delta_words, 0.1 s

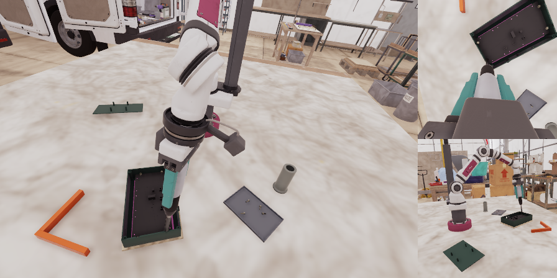R -37 322 229, -12 99 -8, 35 12 93, 34. Camera 1258, 6 62 78, 99 -10 0

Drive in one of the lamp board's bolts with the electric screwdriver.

R left 6 near 2 tipaway 1 tipright 1 close 34
